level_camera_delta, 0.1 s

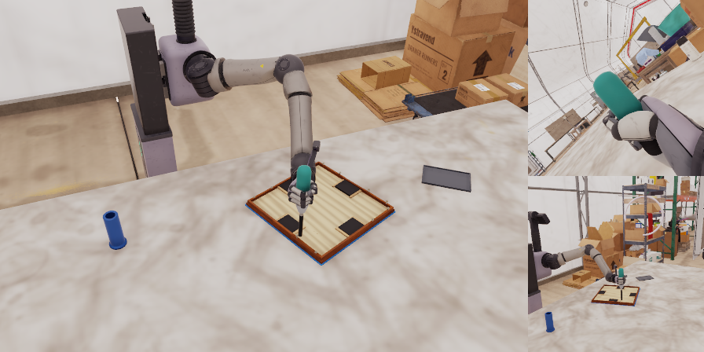R 120 718 834, 54 -10 -83, -84 -9 -54, 0, tips 30 49 89, 16 28 65, 5 26 63, -7 23 60. Base. Camera 914, 0 61 79, 100 0 0

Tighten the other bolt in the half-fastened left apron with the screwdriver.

R491497507500504500500t498511494i500508477m500513484r499512483 B500500500
